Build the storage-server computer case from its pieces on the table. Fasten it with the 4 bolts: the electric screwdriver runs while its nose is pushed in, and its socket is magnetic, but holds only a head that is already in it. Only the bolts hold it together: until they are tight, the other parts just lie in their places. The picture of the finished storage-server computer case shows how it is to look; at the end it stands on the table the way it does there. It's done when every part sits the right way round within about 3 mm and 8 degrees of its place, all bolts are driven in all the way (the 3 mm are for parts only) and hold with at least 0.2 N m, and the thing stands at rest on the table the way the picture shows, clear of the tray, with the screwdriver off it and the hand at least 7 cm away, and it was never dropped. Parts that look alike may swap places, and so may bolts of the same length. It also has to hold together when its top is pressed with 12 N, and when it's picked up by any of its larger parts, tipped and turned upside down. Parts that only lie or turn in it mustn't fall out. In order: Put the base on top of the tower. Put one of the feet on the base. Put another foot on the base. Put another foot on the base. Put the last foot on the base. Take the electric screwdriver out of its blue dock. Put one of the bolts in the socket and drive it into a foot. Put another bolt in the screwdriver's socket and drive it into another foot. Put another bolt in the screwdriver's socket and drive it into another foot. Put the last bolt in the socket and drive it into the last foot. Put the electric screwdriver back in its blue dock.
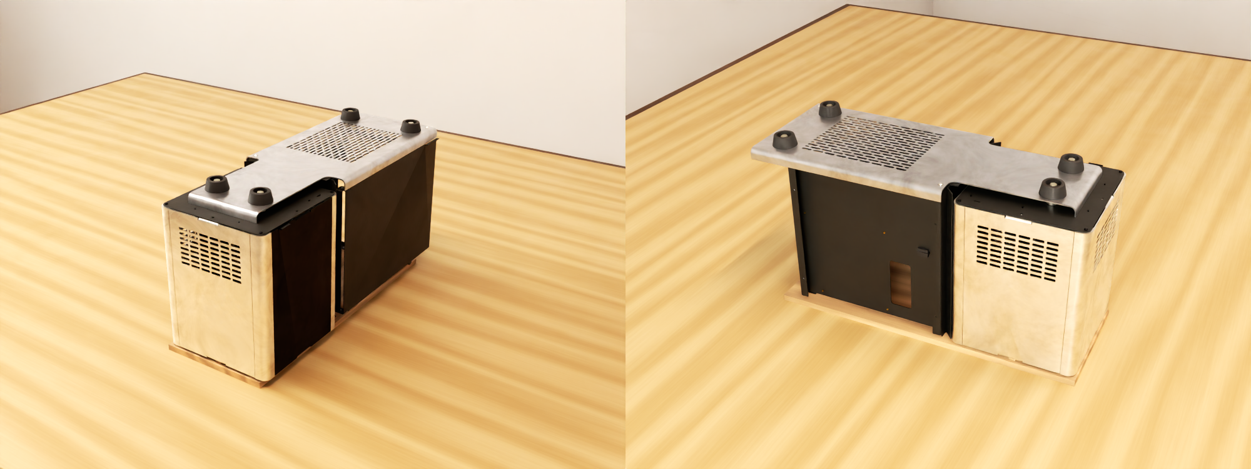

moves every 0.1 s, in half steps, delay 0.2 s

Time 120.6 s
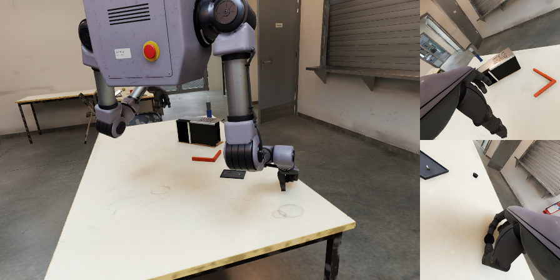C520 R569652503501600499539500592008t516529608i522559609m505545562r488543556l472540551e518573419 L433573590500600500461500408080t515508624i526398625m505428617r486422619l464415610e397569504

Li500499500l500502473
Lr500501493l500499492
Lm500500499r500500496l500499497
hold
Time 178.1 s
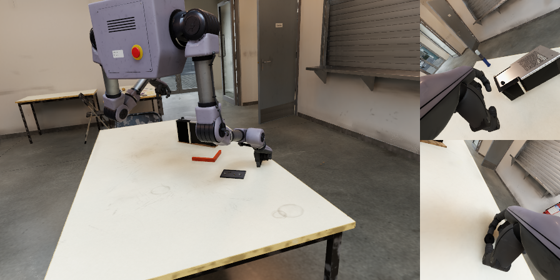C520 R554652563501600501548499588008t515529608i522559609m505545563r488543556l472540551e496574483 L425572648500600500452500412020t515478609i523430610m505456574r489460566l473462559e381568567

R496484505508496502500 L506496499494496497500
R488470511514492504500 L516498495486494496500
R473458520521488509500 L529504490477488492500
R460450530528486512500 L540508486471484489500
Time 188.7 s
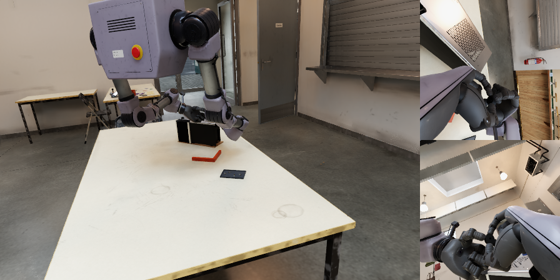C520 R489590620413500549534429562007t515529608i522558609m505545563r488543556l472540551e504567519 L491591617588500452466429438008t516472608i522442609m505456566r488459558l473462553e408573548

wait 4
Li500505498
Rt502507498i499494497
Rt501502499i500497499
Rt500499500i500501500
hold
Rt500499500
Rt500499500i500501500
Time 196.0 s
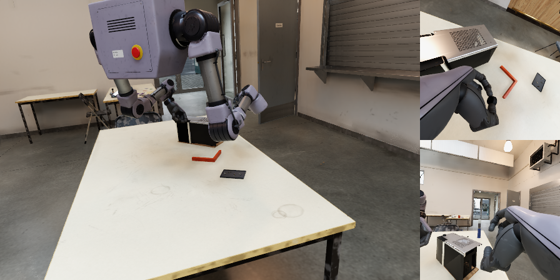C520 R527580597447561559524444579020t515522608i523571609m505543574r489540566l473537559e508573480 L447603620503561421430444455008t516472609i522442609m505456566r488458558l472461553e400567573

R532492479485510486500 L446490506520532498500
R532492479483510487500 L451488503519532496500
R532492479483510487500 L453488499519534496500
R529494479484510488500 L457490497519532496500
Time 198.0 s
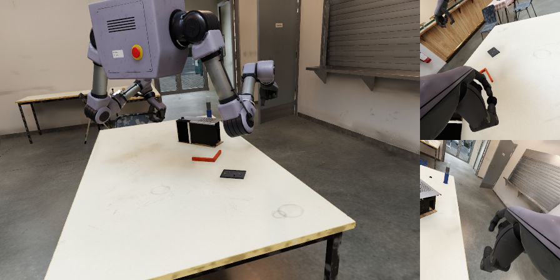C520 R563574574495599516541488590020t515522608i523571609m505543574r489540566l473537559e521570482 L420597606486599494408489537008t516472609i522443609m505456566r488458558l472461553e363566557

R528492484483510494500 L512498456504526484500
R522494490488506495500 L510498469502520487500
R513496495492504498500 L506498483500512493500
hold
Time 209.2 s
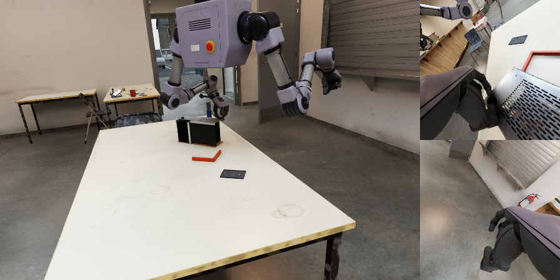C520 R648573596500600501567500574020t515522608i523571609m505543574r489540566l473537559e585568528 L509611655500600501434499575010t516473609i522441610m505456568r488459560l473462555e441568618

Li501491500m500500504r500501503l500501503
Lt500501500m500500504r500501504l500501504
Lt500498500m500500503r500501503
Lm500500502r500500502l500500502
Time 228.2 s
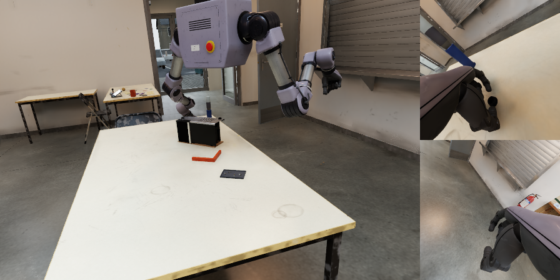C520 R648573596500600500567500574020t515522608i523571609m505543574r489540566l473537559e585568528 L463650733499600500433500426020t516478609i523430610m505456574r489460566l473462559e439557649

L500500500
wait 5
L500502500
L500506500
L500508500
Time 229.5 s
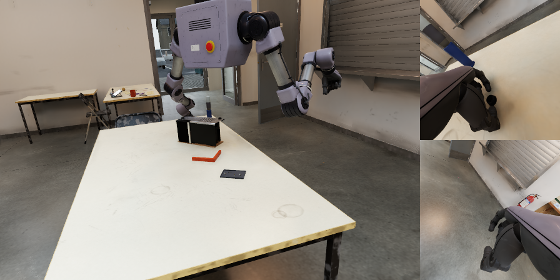C520 R648573596500600501567500574020t515522608i523571609m505543574r489540566l473537559e585568528 L463652733499600500433500426020t516478608i523430609m505456574r489460566l473462559e442557650

hold
hold
Li500499500
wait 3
Lt500498499i500502500
Lt500494500i500505500
Lt500491500i499509500
Lt500490500i499510500
Li500505500
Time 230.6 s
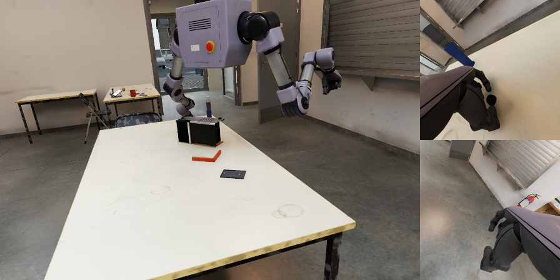C520 R648573596500600501567500574020t515522608i523571609m505543574r489540566l473537559e585568528 L463652733499600500433500426017t516476608i523431609m505456574r489460566l473462559e441557650

Lt499500500i500501500
Lt500504498i500503498m500500499r500500499
Lt501501498i500506497m500500497r500500497l500500498
Lt501497497i499507496
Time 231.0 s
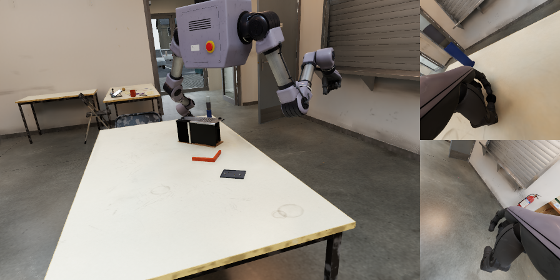C520 R648573596500600501567500574020t515522608i523571609m505543574r489540566l473537559e585568528 L463652733499600500433500426007t516469609i522438610m505456574r489460566l473462559e441557650

Li500505498m500500497r500500497l500500497
Lt501491498i500507498m500500497r500500497
Li499508498m500500497l500500498
Li499508497m500500497r500500497l500500498
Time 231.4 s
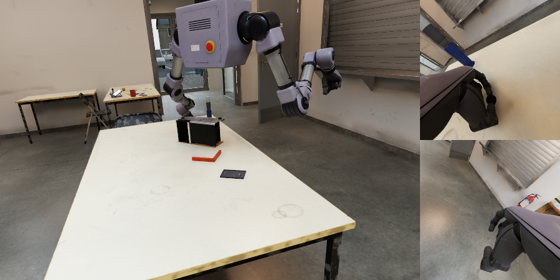C520 R648573596500600501567500574020t515522608i523571609m505543574r489540566l473537559e585568528 L463652733499600500433500426008t516472607i522441608m505456571r489460563l473462557e441557650

Li499508496m500500497l500500498
Lt501491496m500500497r500499497l500499498
Lm500500497l500499498
Lt502491496m500500497r500499498l500499498
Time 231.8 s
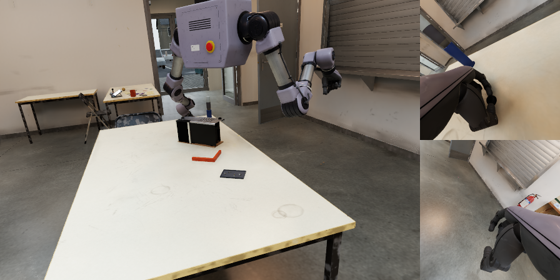C520 R648573596500600501567500574020t515522608i523571609m505543574r489540566l473537559e585568528 L463652733499600500433500426008t515471609i522441610m505456567r489460559l473462554e441557650

Lm500499498r500499498l500499498
Lr500499499
Lm500499499r500498499l500499499
hold
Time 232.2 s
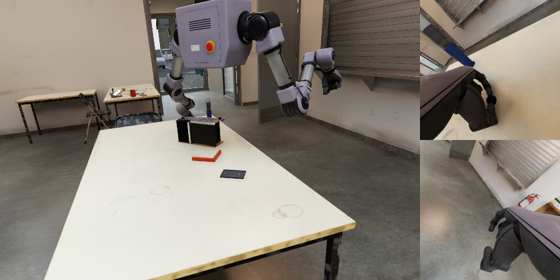C520 R648573596500600501567500574020t515522608i523571609m505543574r489540566l473537559e585568528 L463652733499600500433500426008t515471608i522441610m505456563r488458557l473461552e441557650

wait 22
L504496502500502500500t502493498
L509486508500508500500t502494498i500506497
L521470509500518500500t502495498
L536452498500528500500t501496498i499505498
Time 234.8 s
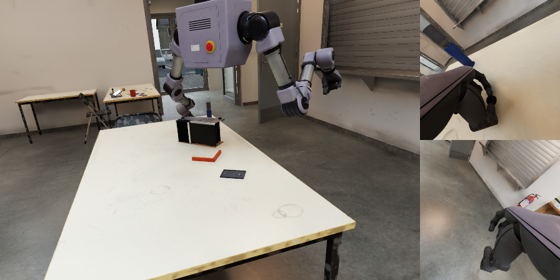C520 R648573596500600501567500574020t515522608i523571609m505543574r489540566l473537559e585568528 L463651733499600500432500426008t515471608i522441610m505455562r488457556l472460551e441557650

L545446481500534500500m500500501
L551446468500538500500i500504498r500501501
L550450459499538498500t501496499l500500501
L546450455499538498500m500501501r500501502
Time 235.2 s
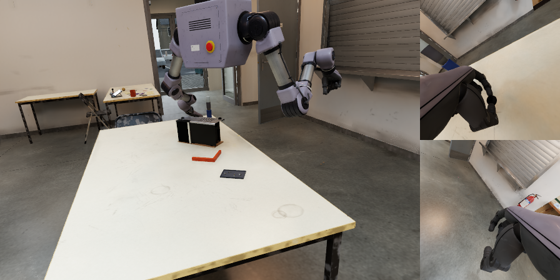C520 R648573596500600501567500574020t515522608i523571609m505543574r489540566l473537559e585568528 L470643732499600501420500440009t516472608i522441610m505455563r488457556l472460551e437555649

L541454451499536498500m500501502
L540454449499536498500l500500501
L543452446497538499500
L543452446497538499500
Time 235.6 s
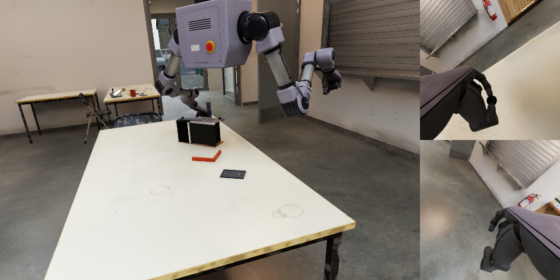C520 R648573596500600501567500574020t515522608i523571609m505543574r489540566l473537559e585568528 L479632723499600501407500463008t516472609i522442610m505456564r488458557l472460552e429553646

L543452446499538498500t500497499r500500501
L543454446499538498500
L542454444497538499500m500500501l500501501
L542456444497538499500
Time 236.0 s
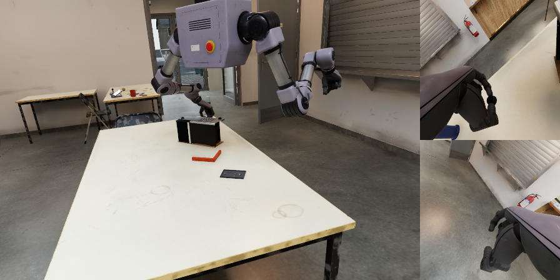C520 R648573596500600501567500574020t515522608i523571609m505543574r489540566l473537559e585568528 L487624713500600501401500486008t516472609i522442610m505456565r488458558l472460553e424550645

L543456443500538500500
L546456444500538500500
L545454446497536499500t501496499
L544452447497538499500
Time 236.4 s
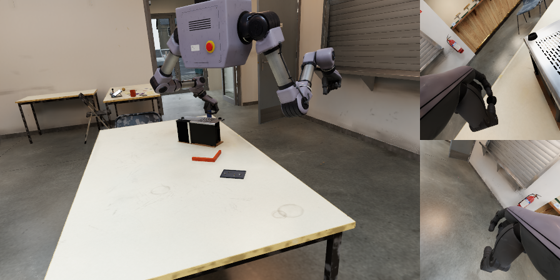C520 R648573596500600501567500574020t515522608i523571609m505543574r489540566l473537559e585568528 L497613700500600501402500518008t515472609i522442610m505456566r488458559l473461553e423549645

L542452448497538499500
L543452450498538501500
L541456455498534501500
L532466468497524499500
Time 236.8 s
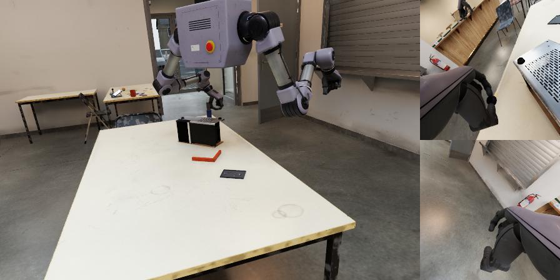C520 R648573596500600500567500574020t515522608i523571609m505543574r489540566l473537559e585568528 L506603688500600501410500543008t516472609i522442610m505456566r488458559l473461553e428553644

L519478480499514498500
L507490492500508500500
hold
hold
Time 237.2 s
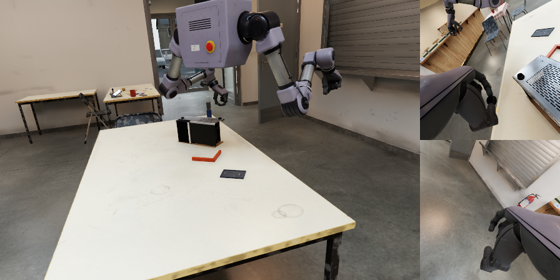C520 R648573596500600500567500574020t515522608i523571609m505543574r489540566l473537559e585568528 L512596681501600501419500559008t516472609i522442610m505456566r488458559l473461553e436558644

L500500500
hold
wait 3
B496505500
B490514499
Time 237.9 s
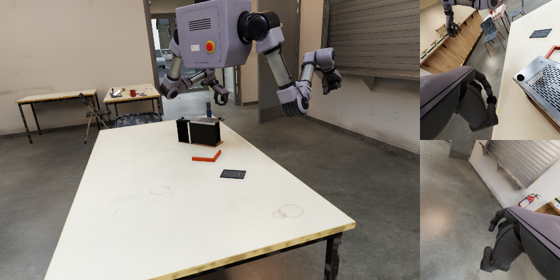C520 R648573596500600501567500574020t515522608i523571609m505543574r489540566l473537559e585568528 L512595681500600501420500560008t516472609i522442610m505456566r488458559l473461553e436558644

B481526498
B474536497
B469543497
B465548496
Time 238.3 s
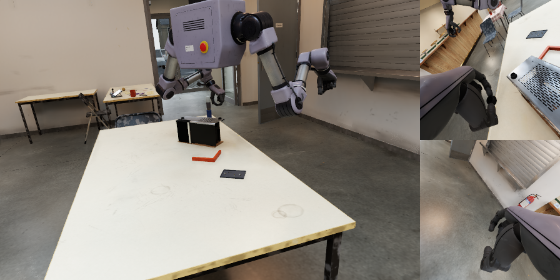C520 R639572597500600501568500574020t515522608i523571609m505543574r489540566l473537559e579568529 L504595681500600501421500561008t516472609i522442610m505456566r488458559l473461553e430558644

B462551496
B463550496
B464549496
B469544497
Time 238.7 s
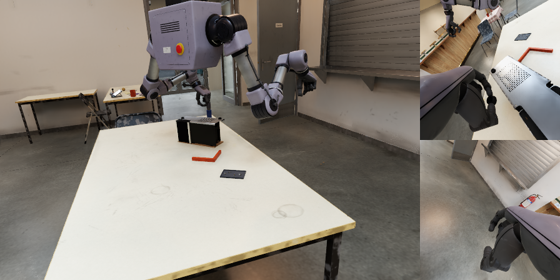C520 R614573598500600501568500573020t515522608i523571609m505543574r489540566l473537559e554568530 L480595684500600501421500562008t516472609i522442610m505456566r488458559l473461553e407558648

B475535498
B482525498
B489514499
hold
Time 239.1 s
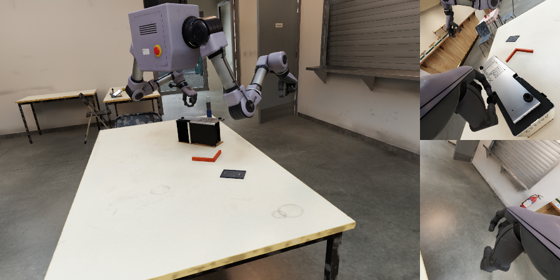C520 R593573599500600501569500572020t515522608i523571609m505543574r489540566l473537559e531568533 L459595687500600501422500562008t516472609i522442610m505456566r488458559l473461553e384558651

hold
hold
hold
hold
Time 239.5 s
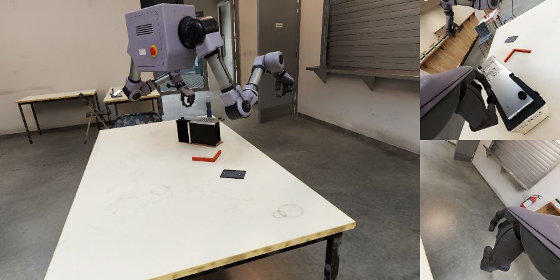C520 R591572599500600501569499572020t515522608i523571609m505543574r489540566l473537559e526568533 L457595687500600501422500562008t516472609i522442610m505456566r488458559l473461553e380558652

hold
hold
hold
hold
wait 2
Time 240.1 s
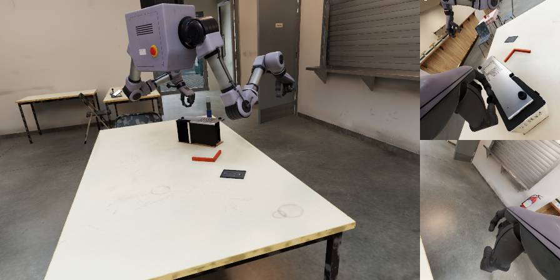C520 R590573599500600501569500572020t515522608i523571609m505543574r489540566l473537559e526568533 L457595687500600501422500562008t516472609i522442610m505456566r488458559l473461553e380558652

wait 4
Lt500497499
hold
L500506500
L498524501
L496540500t501496499
L497546499
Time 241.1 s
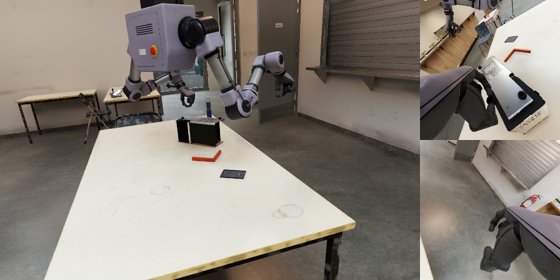C520 R590573599500600501569500572020t515522608i523571609m505543574r489540566l473537559e526568533 L457596687500600501422500562008t515472609i522442610m505456566r488458559l473461553e380558652

L499540498
L500522500t501497499
hold
hold
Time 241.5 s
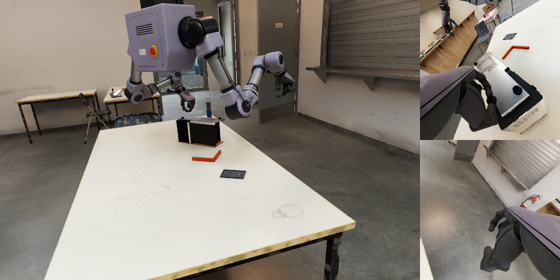C520 R590573599500600500569500572020t515522608i523571609m505543574r489540566l473537559e526568533 L456604687500600500422500562008t515472609i522442610m505456566r488458559l473461553e383562648

hold
L500500500
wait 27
L499508498
L497518495
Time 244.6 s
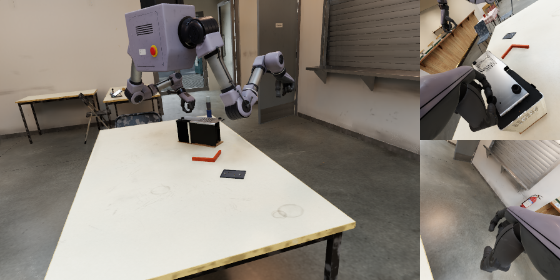C520 R590573599500600501569500572020t515522608i523571609m505543574r489540566l473537559e526568533 L456605687500600501422500562008t515472609i522442610m505456566r488458559l473461553e383562647

L496526493
L495528496
L496520498
L497508499t501495498i500504499
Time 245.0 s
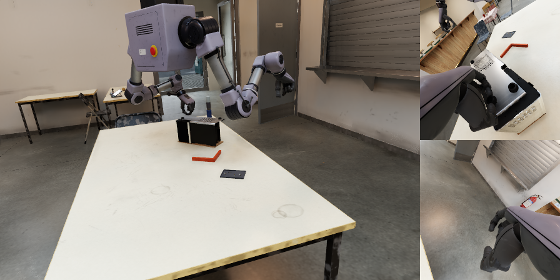C520 R590573599500600501569500572020t515522608i523571609m505543574r489540566l473537559e526568533 L456609686500600500422500562008t515472609i522442610m505456566r488458559l473461553e383563646

Lt500496499
hold
L499504498i500504499
hold
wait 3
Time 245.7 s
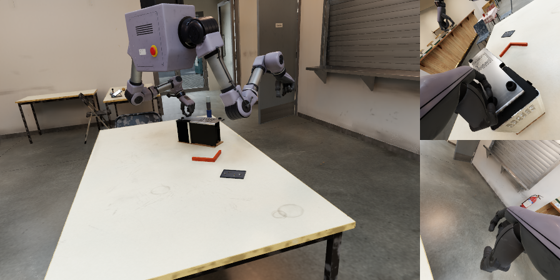C520 R590573599500600501569500572020t515522608i523571609m505543574r489540566l473537559e526568533 L455611686500600501422500562007t515471608i522443609m505456566r488458559l473461553e384563644

L497506499i500503499r500501501
Lt501497499m500500501
L500500500l500500501
Lm500500501r500500501
Lt500497499m500500501
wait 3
Li500502499
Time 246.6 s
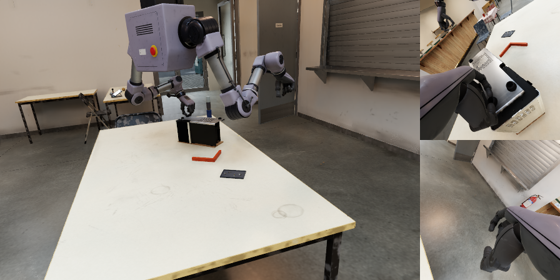C520 R590573599500600501569500572020t515522608i523571609m505543574r489540566l473537559e526568533 L455611686500600501422500562007t515471609i522443609m505456567r488459560l473461554e384563645

L497500499t500499500i500501500
Lt500501500i500499500
hold
Lt500502500
Lt500503500i500494500m500500502r500501502l500501502
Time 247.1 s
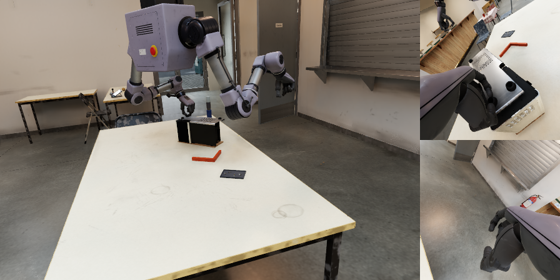C520 R590573599500600501569500572020t515522608i523571609m505543574r489540566l473537559e526568533 L455611686500600501422500562007t515471609i522443609m505456568r488459560l473461554e383563645

Lt500505500i501490500m500501504r500501504l500501503
Lt500505500i501490501m500501505r500501504l500501504
Lt500502500m500500504r500500503
Lt500499500i500498500r500500502l500500502
hold
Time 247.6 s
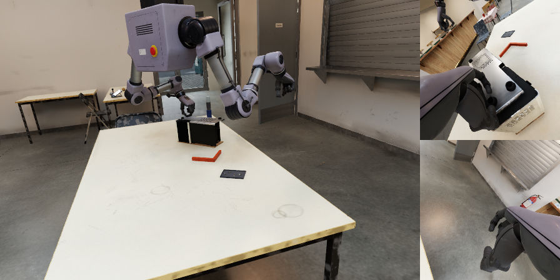C520 R590573599500600501569500572020t515522608i523571609m505543574r489540566l473537559e526568533 L455611686500600501422500562016t515476608i523434609m505457572r489460564l473462557e383563645

Lm500500501
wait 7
L501490502t500502500i500498500
L504470507
L509460516i500498500
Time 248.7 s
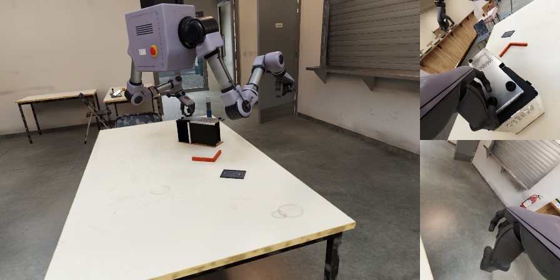C520 R590573599500600501569500572020t515522608i523571609m505543574r489540566l473537559e526568533 L455611686500600501422500562016t515475609i523432609m505456574r489460566l473462559e383563645

L519462526
L520474523
L512488514
hold
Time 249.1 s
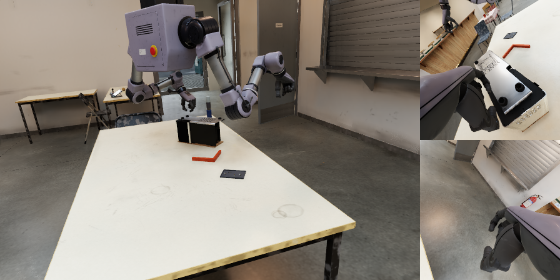C520 R590573599500600501569500572020t515522608i523571609m505543574r489540566l473537559e526568533 L458603690500600501422500562019t515477609i523430610m505456574r489460566l473462559e384562649

hold
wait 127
R501498502 L501498502
R503488505 L503494512500494500500
R509476511 L506490527500486500500
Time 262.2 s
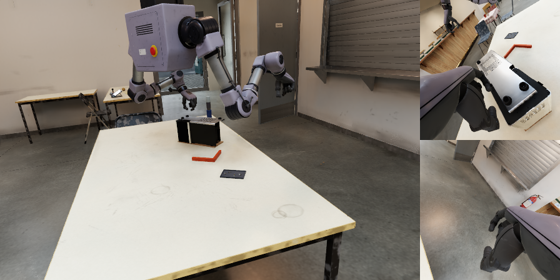C520 R590573599500600501569500572020t515522608i523571609m505543574r489540566l473537559e526568533 L459602691500600501422500562019t515477609i523429610m505456574r489460566l473462559e387562650

R517464522 L507484552500474500500
R526458533 L507480572500466500500
R535456540 L505480585500464500500
R538458538 L502484584502464499500
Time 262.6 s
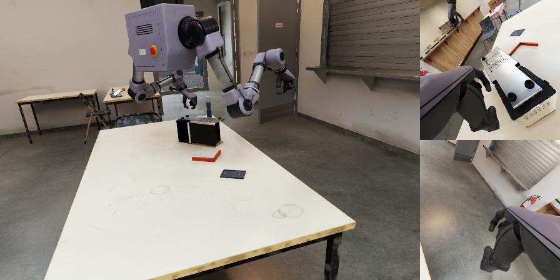C520 R592568601500600501569500572020t515522608i523571609m505543574r489540566l473537559e529567537 L460600696500600500416500554019t515477609i523429610m505456574r489460566l473462559e387560653

R542458536 L497488580502462499500
R542460536 L495492579500462500500
R539462540 L495496579500462500500
R536464542 L496498578503464501500
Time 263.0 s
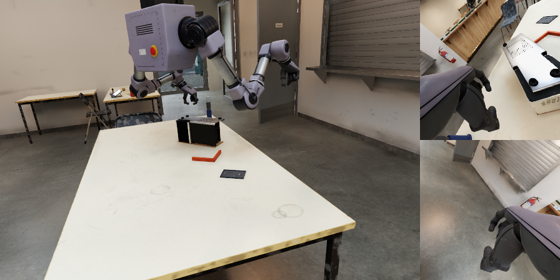C520 R600559610500600500569500572020t515522608i523571609m505543574r489540566l473537559e537562551 L460597714500600500404500530019t515477609i523429610m505456574r489460566l473462559e388556661

R536464542 L495498579503462501500
R537466541 L492498578502462499500
R537466541 L490498579502464499500
R537464541 L489498580503464501500
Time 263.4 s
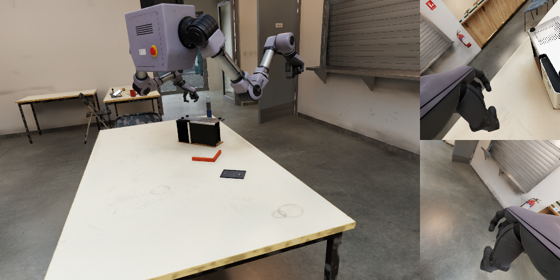C520 R608551618500600500569500572020t515522608i523571609m505543574r489540566l473537559e543555563 L459596730500600500400500503019t515477609i523429610m505456574r489460566l473462559e392554666

R536460539 L489500580501462502500
R538460538 L488500579501462502500
R538460538 L485498582503462501500
R536462539 L483496583503462501500
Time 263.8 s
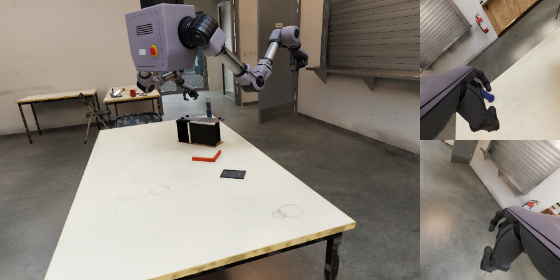C520 R616544626500600500569500572020t515522608i523571609m505543574r489540566l473537559e549546573 L457596747500600500403500476019t515477609i523429610m505456574r489460566l473462559e398551672

R533466541 L480498581503464501500
R535466545 L478500577501464502500
R537464544 L476498574501462502500
R537462541 L477498569503464501500
